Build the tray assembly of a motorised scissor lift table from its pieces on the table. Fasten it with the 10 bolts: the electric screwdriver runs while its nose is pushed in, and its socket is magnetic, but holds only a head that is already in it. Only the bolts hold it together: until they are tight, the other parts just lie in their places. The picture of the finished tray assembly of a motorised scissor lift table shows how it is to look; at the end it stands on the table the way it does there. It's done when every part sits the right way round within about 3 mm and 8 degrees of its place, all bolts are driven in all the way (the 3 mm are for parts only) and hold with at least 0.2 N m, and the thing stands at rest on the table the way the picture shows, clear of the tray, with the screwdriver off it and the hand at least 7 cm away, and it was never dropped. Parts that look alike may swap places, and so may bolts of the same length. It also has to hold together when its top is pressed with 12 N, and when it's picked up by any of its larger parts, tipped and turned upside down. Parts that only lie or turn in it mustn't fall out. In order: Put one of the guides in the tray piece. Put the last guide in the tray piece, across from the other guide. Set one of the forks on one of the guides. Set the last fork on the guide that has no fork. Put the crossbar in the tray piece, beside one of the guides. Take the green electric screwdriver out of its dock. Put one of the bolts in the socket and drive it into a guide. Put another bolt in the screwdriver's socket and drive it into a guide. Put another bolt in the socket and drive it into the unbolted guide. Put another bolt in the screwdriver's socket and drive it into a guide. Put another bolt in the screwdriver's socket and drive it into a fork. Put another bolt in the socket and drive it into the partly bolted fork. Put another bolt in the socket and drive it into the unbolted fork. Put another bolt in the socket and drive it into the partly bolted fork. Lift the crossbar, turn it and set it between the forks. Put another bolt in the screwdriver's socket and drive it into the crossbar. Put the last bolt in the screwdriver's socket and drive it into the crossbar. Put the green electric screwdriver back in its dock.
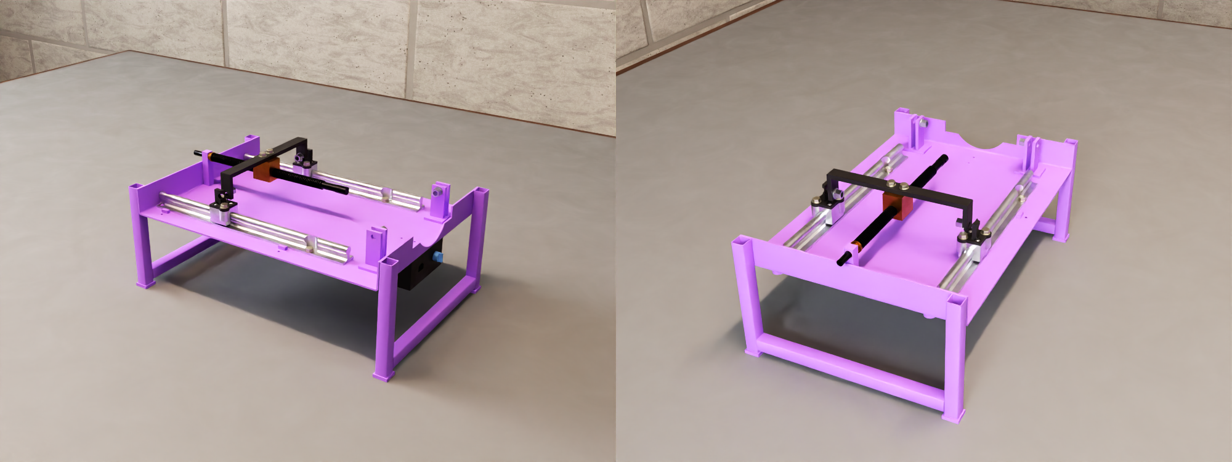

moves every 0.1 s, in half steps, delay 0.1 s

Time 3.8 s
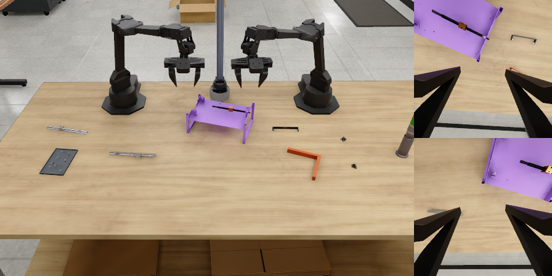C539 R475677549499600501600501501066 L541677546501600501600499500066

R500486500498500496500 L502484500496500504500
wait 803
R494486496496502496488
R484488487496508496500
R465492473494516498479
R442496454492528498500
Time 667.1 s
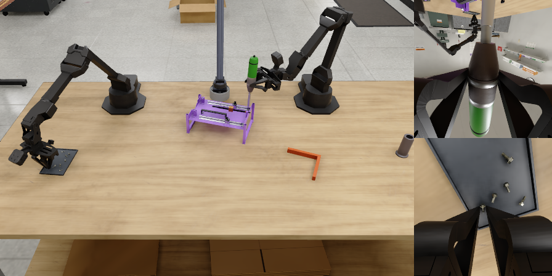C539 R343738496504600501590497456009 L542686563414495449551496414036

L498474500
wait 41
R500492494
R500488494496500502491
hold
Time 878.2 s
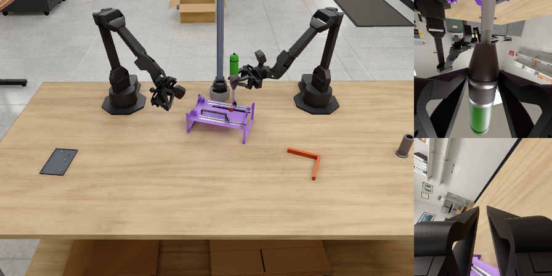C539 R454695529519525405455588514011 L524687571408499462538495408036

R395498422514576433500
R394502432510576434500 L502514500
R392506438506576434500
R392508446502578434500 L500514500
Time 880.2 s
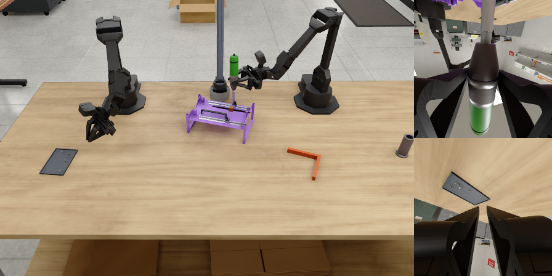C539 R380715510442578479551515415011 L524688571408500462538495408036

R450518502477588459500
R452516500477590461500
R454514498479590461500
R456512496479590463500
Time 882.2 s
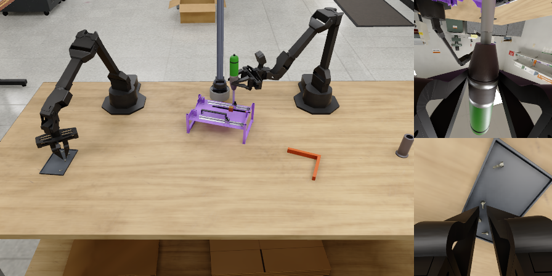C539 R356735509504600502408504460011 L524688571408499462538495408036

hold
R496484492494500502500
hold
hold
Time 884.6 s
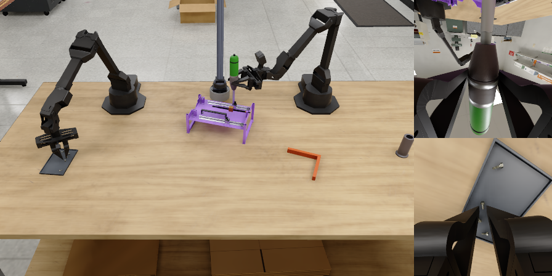C539 R356735509504600502408504460011 L524688571408499462538495408036

hold
hold
hold
hold
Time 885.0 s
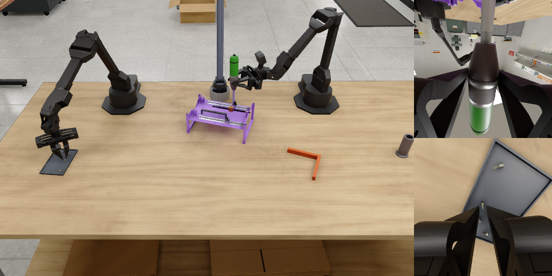C539 R356735509504600502408504460011 L524688571408499462538495408036

hold
hold
hold
hold
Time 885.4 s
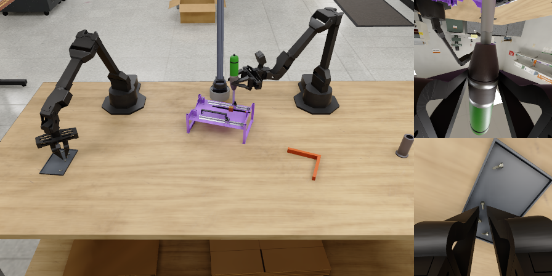C539 R356735509504600502408504460011 L524688571408499462538495408036

hold
hold
hold
hold
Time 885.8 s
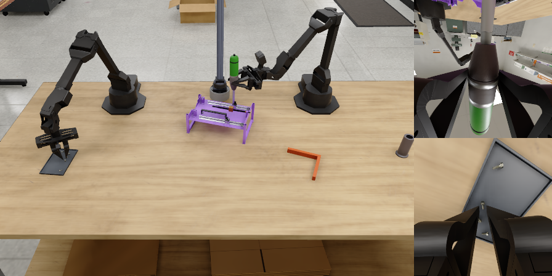C539 R356735509504600502408504460011 L524688571408499462538495408036

hold
hold
hold
hold
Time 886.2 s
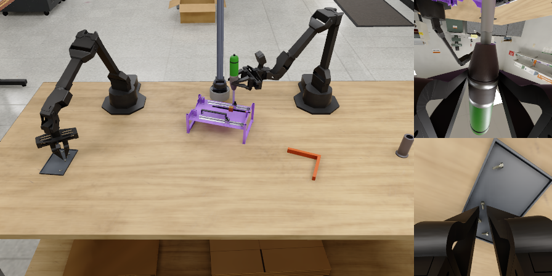C539 R356735509504600502408504460011 L524688571408499462538495408036

hold
hold
hold
hold
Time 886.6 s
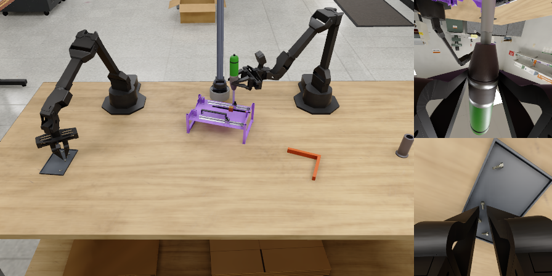C539 R356735509504600502408504460011 L524688571408499462538495408036

hold
hold
hold
hold
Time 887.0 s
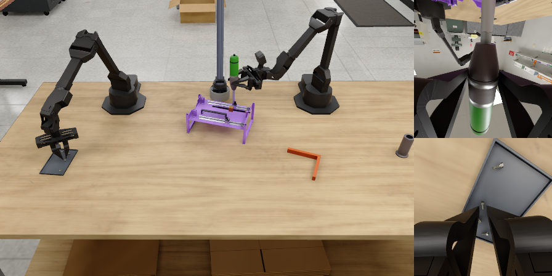C539 R356735509504600502408504460011 L524688571408499462538495408036

hold
hold
hold
hold
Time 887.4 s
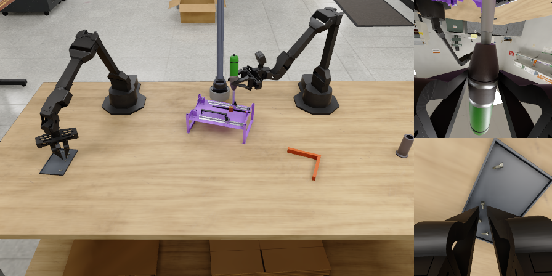C539 R356735509504600502408504460011 L524688571408499462538495408036

hold
hold
hold
hold
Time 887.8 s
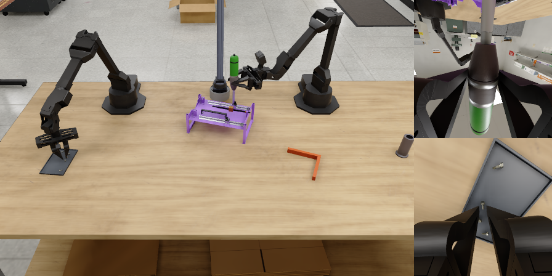C539 R356735509504600502408504460011 L524688571408499462538495408036

hold
hold
hold
hold
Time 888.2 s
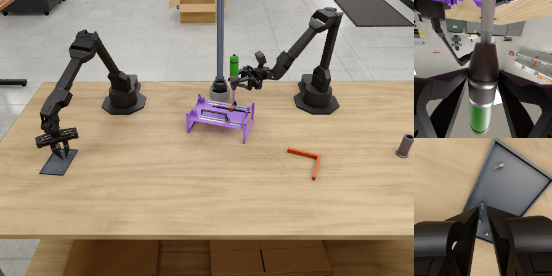C539 R356735509504600502408504460011 L524688571408499462538495408036

hold
hold
hold
hold
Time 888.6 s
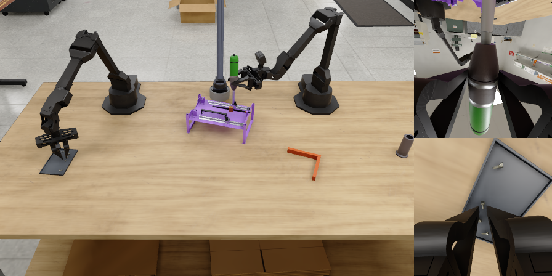C539 R356735509504600502408504460011 L524688571408499462538495408036

hold
hold
hold
hold
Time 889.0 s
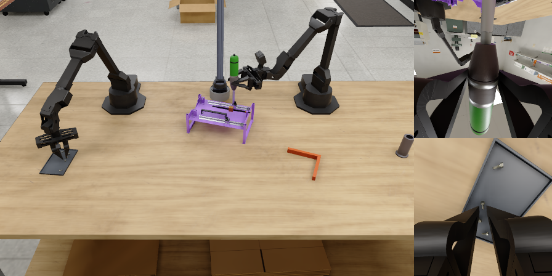C539 R356735509504600502408504460011 L524688571408499462538495408036

hold
hold
hold
hold
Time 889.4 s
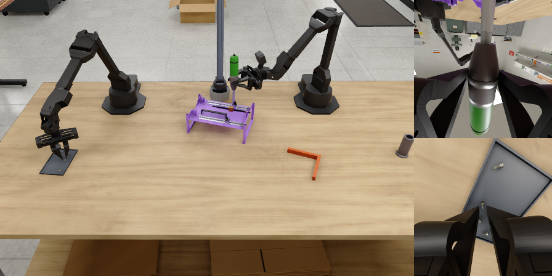C539 R356735509504600502408504460011 L524688571408499462538495408036

hold
hold
hold
hold
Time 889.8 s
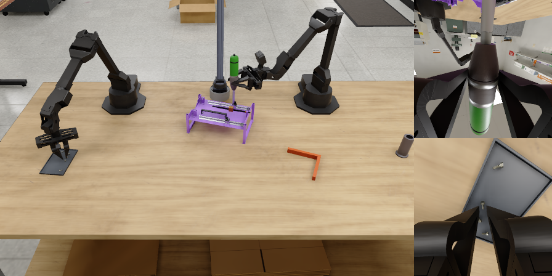C539 R356735509504600502408504460011 L524688571408499462538495408036

hold
hold
hold
hold
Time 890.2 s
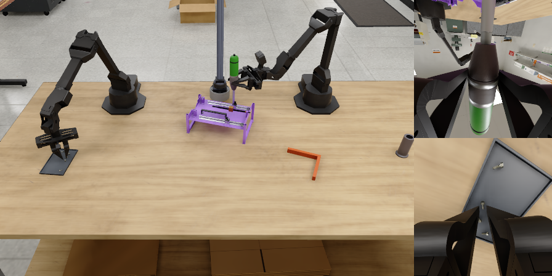C539 R356735509504600502408504460011 L524688571408499462538495408036

hold
hold
hold
hold
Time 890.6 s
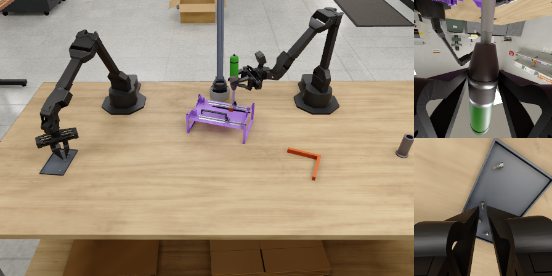C539 R356735509504600502408504461011 L524688571408499462538495408036

hold
hold
hold
hold
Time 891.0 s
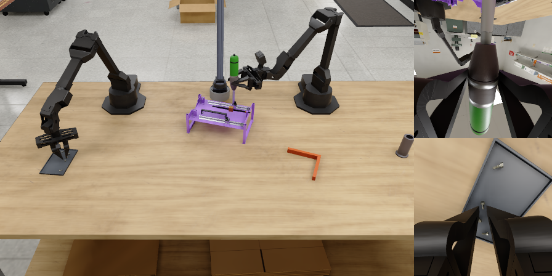C539 R356735509504600502408504461011 L524688571408499462538495408036

hold
hold
hold
hold
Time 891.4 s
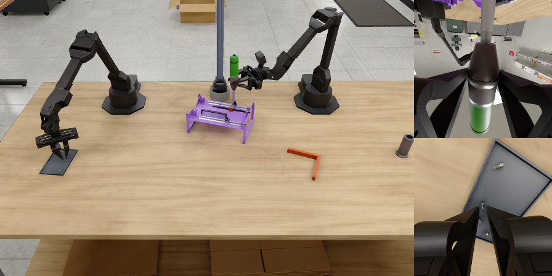C539 R356735509504600502408504461011 L524688571408499462538495408036

hold
hold
hold
hold
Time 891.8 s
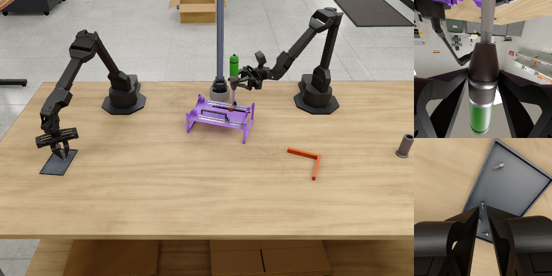C539 R356735509504600502408504461011 L524688571408499462538495408036

hold
R498488494 L502498502500500500500
R498500496496500500500 L508446504494500512500
R498512498498500500500 L512404506491500522500
